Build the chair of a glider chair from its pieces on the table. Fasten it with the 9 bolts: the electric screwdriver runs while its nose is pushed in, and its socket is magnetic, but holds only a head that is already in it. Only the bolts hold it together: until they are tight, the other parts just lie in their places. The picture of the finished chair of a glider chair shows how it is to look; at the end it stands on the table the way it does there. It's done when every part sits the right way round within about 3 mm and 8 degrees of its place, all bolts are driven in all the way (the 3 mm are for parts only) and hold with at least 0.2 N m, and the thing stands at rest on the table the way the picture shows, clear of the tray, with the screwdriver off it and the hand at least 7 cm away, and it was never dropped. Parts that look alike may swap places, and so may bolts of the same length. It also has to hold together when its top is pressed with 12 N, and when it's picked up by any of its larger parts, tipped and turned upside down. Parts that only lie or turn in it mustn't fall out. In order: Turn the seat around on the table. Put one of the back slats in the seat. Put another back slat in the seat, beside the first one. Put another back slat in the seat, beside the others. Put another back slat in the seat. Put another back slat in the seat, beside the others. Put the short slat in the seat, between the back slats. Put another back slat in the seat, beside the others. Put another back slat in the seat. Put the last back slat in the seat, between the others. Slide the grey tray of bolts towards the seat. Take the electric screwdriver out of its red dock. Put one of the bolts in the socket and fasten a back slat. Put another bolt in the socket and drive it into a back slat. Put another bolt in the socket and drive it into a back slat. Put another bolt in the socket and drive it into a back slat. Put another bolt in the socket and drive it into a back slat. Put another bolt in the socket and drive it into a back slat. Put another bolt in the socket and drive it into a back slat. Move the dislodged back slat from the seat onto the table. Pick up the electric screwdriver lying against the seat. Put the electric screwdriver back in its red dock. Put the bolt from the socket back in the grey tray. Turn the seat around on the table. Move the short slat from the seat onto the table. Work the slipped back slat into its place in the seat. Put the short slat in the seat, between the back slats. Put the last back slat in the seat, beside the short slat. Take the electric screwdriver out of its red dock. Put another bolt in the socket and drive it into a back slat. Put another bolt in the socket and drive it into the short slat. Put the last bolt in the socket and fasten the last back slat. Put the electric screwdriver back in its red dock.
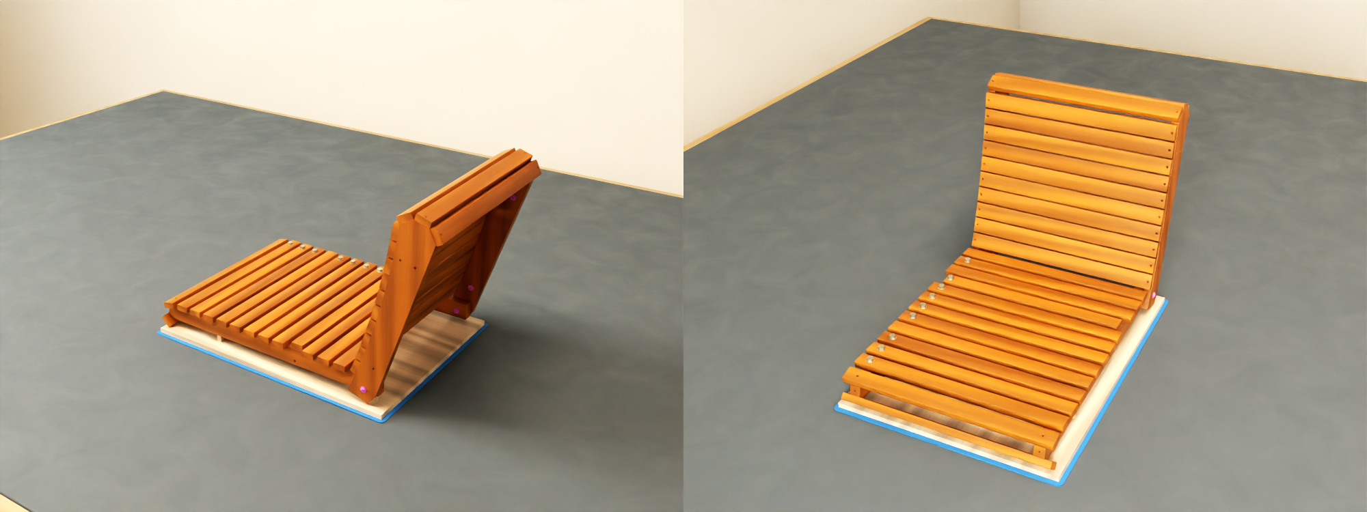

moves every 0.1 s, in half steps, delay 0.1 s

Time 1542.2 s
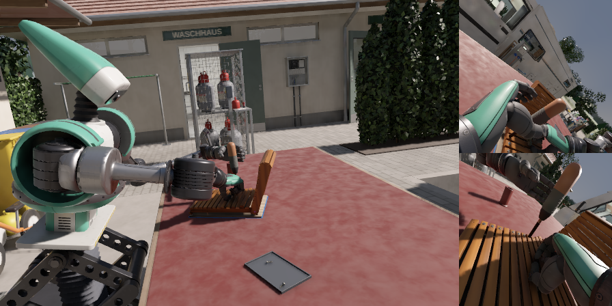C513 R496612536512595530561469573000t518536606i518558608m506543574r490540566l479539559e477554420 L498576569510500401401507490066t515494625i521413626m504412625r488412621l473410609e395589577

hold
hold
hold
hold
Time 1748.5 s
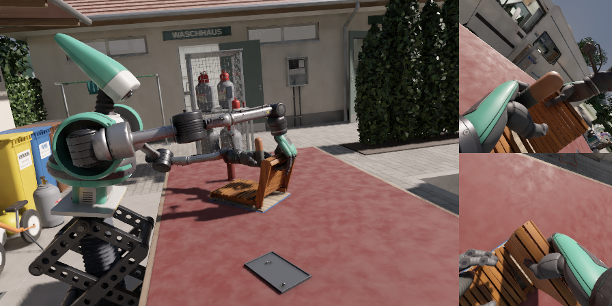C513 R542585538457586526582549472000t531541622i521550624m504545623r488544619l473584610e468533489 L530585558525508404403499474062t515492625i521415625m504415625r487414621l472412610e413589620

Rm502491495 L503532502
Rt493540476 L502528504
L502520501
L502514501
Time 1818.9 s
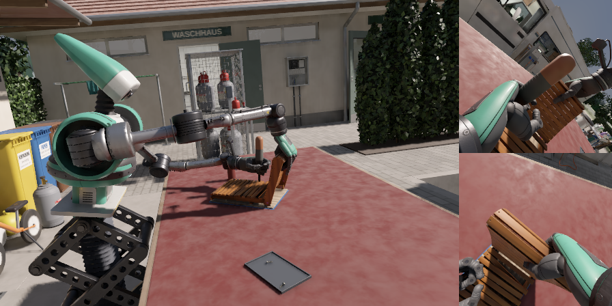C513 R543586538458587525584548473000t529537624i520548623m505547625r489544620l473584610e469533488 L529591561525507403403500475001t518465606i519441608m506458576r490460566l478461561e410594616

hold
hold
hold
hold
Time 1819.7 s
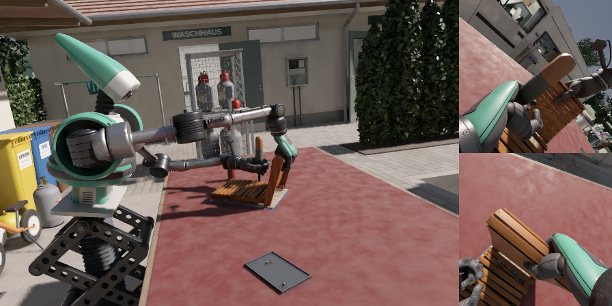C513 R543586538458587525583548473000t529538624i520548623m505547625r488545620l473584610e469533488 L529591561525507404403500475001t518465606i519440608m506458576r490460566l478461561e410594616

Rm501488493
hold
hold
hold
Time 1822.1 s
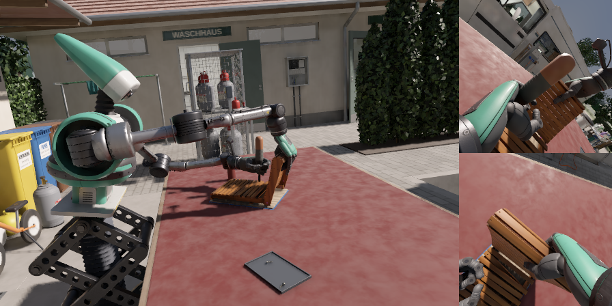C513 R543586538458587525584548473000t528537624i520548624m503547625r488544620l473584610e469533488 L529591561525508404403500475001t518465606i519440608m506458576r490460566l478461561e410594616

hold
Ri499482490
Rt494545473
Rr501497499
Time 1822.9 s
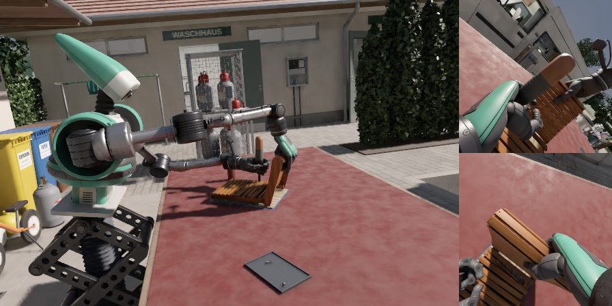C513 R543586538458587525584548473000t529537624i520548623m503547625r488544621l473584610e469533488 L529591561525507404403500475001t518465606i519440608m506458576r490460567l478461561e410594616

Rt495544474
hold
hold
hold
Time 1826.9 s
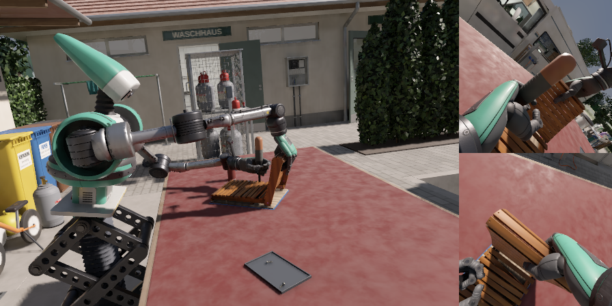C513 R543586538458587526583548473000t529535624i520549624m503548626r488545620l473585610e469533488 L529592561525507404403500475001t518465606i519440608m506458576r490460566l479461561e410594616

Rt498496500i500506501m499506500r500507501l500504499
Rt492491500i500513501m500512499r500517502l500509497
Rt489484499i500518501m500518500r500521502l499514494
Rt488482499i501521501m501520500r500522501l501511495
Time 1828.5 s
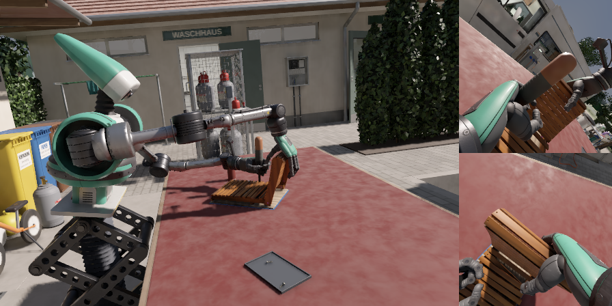C513 R543586538458587526583549472085t515497624i521596626m504597626r488597622l472604603e469534488 L529592561525508404403500474001t518465606i518441608m506457575r490460566l479461560e410593616

hold
hold
hold
R500496500498500496500
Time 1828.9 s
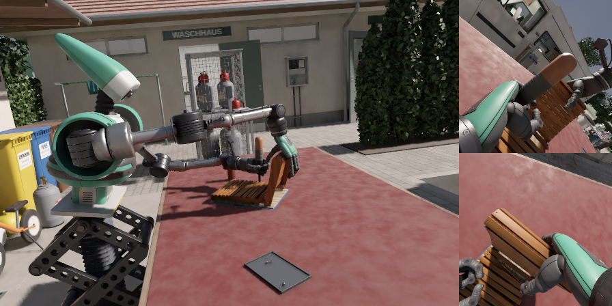C513 R543586538458587526583549472085t515497624i521596626m504597626r488597622l472604603e469534488 L529592561525508404403500474001t518465606i518441608m506457575r490460566l479461560e410593616

R501486498490504486500
R504474498483506475500
R504470498480508468500
R504472498480508468500
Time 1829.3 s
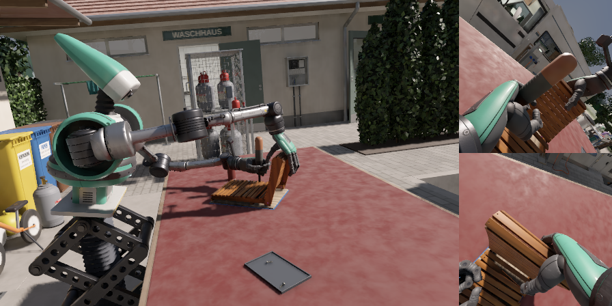C513 R544584537466592521586539468085t515497624i521596626m504597626r488597622l472604603e470531483 L529592561525508404403500474001t518465606i518441608m506457575r490460567l479461560e410593616

R506472499479508470500l500499500
R506472499479508470500l500499501
R504472501479508470500l500498501
R504470498481508474500l500499501
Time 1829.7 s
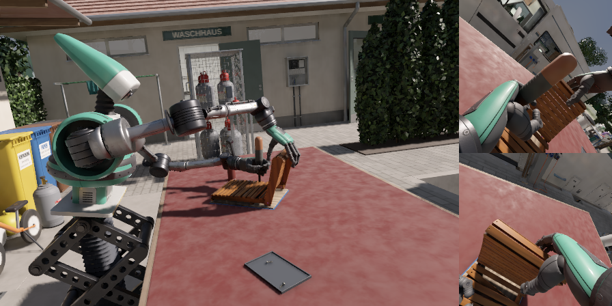C513 R546578537488599509590515459085t515497624i521596626m504597626r488597622l473601604e470524480 L529592561525508404403500474001t518465606i518441608m506457575r490460567l479461560e410593616

R503464499488504482500l500498501e491472511
R501458498l500497502 Le500496507
R500452500
R497456501
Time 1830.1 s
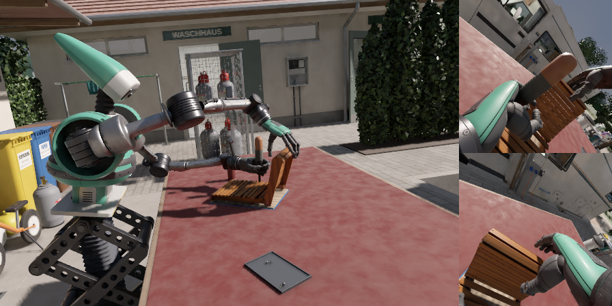C513 R547571536502600500589499455085t515497624i521596626m504597626r488597622l473599605e468519481 L529592561525508404403500475001t518465606i518441608m506457575r490460567l479461560e410593617

R499452502
R497458501
R498474499
hold
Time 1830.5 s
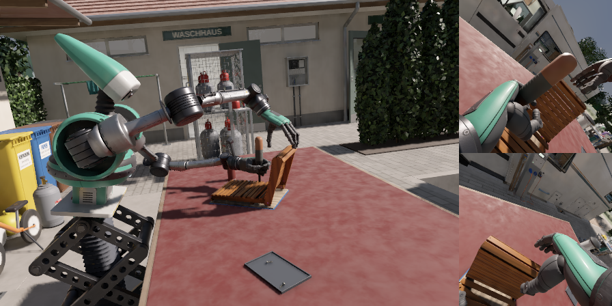C513 R547563536501600500589499455085t515497624i521596626m504597626r488597622l472598606e467516482 L529592561525508404403500475001t518465606i518441608m506457575r490460566l479461560e410593617

hold
R500500500
hold
hold
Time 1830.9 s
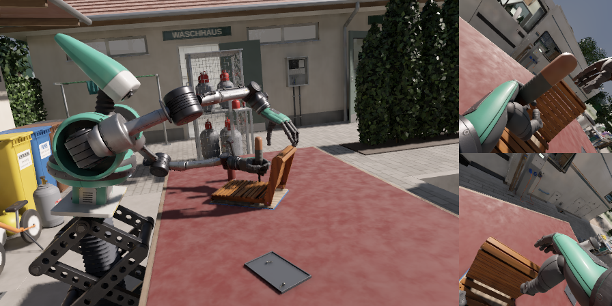C513 R547562536501600500590499455085t515497624i521596626m504597626r488597622l472598606e467516482 L529592561525509404403500474001t518465606i518441608m506457575r490460567l479461560e410593617

hold
hold
hold
hold
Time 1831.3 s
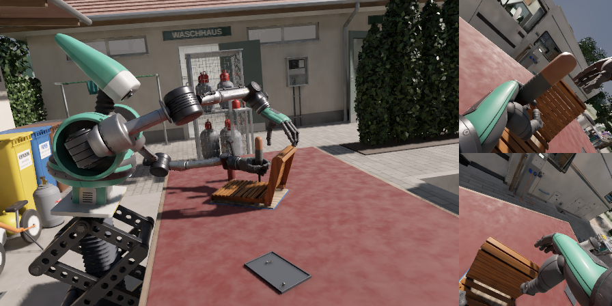C513 R547562536501600500590499455085t515497624i521596626m504597626r488597622l472598606e467516482 L529592561525508404403500474001t518465606i518441608m506457575r490460566l479461560e410593617

hold
hold
hold
hold
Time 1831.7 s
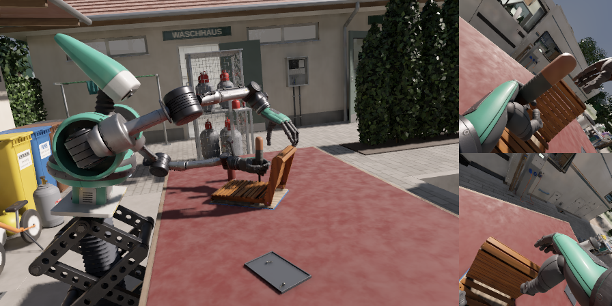C513 R547562536501600500590499455085t515497624i521596626m504597626r488597622l472598606e467516482 L529592561526508404403500474001t518465606i518441608m506457575r490460566l479461560e410593617

hold
hold
hold
hold
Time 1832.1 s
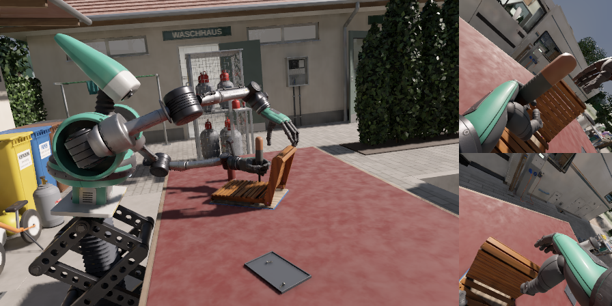C513 R547562536501600500590499455085t515497624i521596626m504597626r488597622l472598606e467516482 L529592561525508404403500475001t518465606i518441608m506457575r490460566l479461560e410593617

hold
hold
hold
hold
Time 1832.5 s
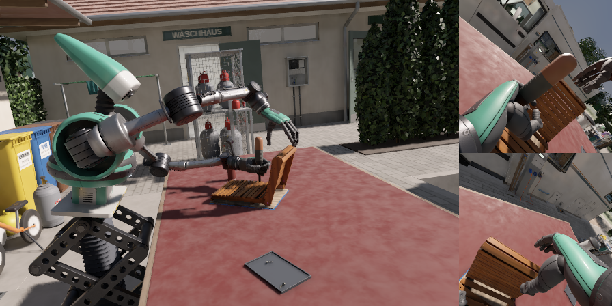C513 R547562536501600500590499455085t515497624i521596626m504597626r488597622l472598606e467516482 L529592561525508404403500475001t518465606i518441608m506457575r490460566l479461560e410593617

hold
hold
hold
hold
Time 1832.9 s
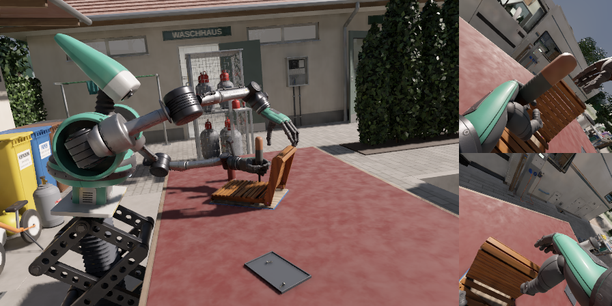C513 R547562536501600500590499455085t515497624i521596626m504597626r488597622l472598606e467516482 L529592561525508404403500474001t518465606i518441608m506457575r490460566l479461560e410593617

hold
hold
hold
hold
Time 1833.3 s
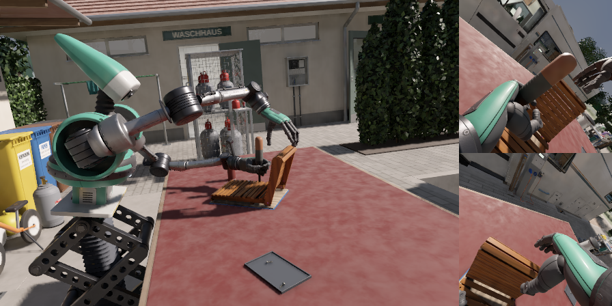C513 R547562536501600500590499455085t515497624i521596626m504597626r488597622l472598606e467516482 L529592561525508404403500474001t518465606i518441608m506457575r490460566l479461560e410593617

hold
hold
hold
hold
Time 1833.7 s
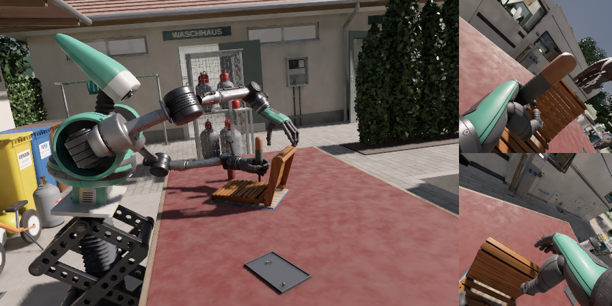C513 R547562536501600500590499455085t515497624i521596626m504597626r488597622l472598606e467516482 L529592561525508404403500474001t518465606i518441608m506457575r490460566l479461560e410593617

hold
hold
hold
hold
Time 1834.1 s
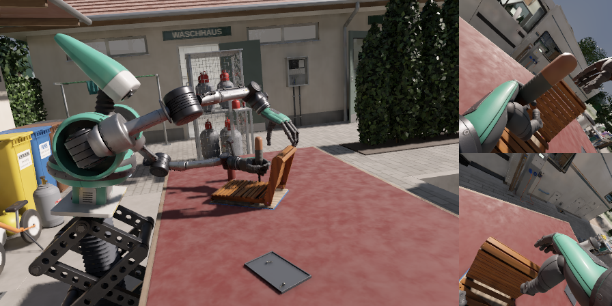C513 R547562536501600500590499455085t515497624i521596626m504597626r488597622l472598606e467516482 L529592561525508404403500474001t518465606i518441608m506457575r490460566l479461560e410593617

hold
hold
hold
hold
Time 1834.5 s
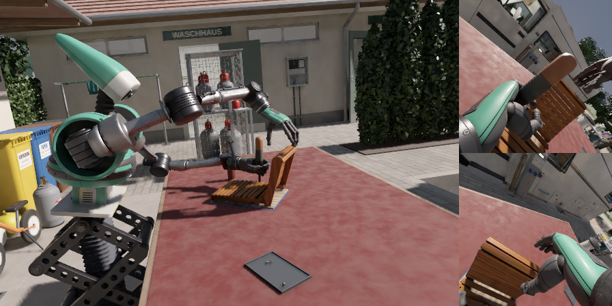C513 R547562536501600500590499455085t515497624i521596626m504597626r488597622l472598606e467516482 L529592561525508404403500474001t518465606i518441608m506457575r490460566l479461560e410593617

hold
hold
hold
hold
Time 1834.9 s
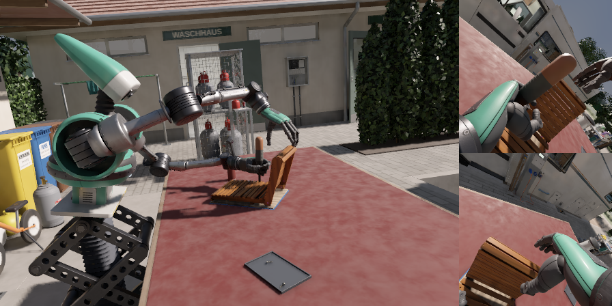C513 R547562536501600500590499455085t515497624i521596626m504597626r488597622l472598606e467516482 L529592561525508404403500474001t518465606i518441608m506457575r490460566l479461560e410593617

hold
hold
hold
hold
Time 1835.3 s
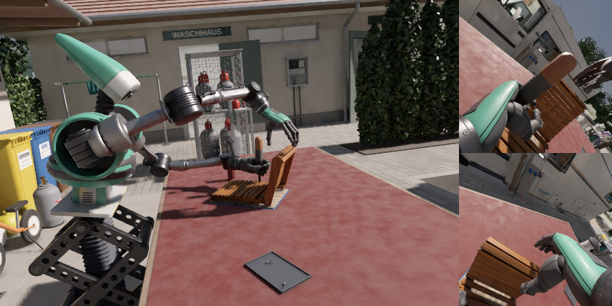C513 R547562536501600500590499455085t515497624i521596626m504597626r488597622l472598606e467516482 L529592561525508404403500475001t518465606i518441608m506457575r490460566l479461560e410593617

hold
hold
hold
hold
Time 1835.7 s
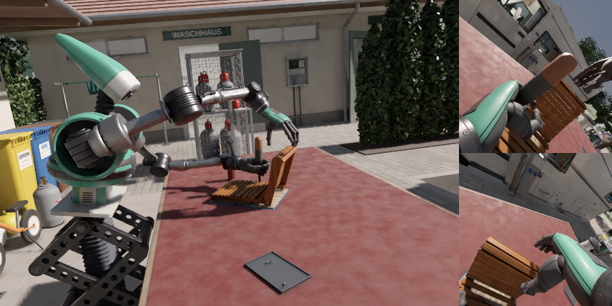C513 R547562536501600500590499455085t515497624i521596626m504597626r488597622l472598606e467516482 L529592561525508404403500474001t518465606i518441608m506457575r490460567l479461560e410593617

hold
hold
hold
hold
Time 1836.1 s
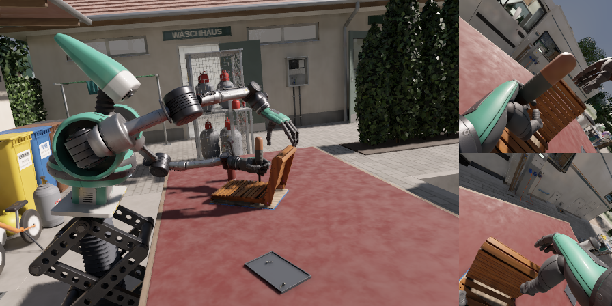C513 R547562536501600500590499455085t515497624i521596626m504597626r488597622l472598606e467516482 L529592561525508404403500475001t518465606i518441608m506457575r490460566l479461560e410593617

hold
hold
hold
hold
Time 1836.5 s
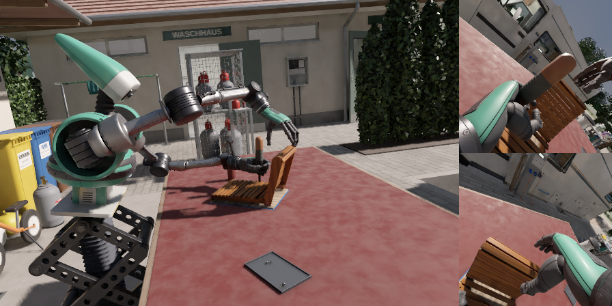C513 R547562536501600500590499455085t515497624i521596626m504597626r488597622l472598606e467516482 L529592561525508404403500474001t518465606i518441608m506457575r490460567l479461560e410593617

hold
hold
hold
hold
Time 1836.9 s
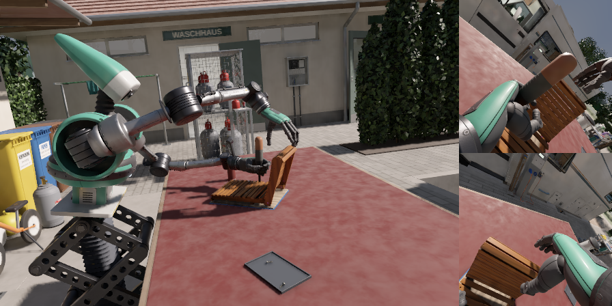C513 R547562536501600500590499455085t515497624i521596626m504597626r488597622l472598606e467516482 L529592561525508404403500474001t518465606i518441608m506457575r490460566l479461560e410593617

hold
hold
hold
hold
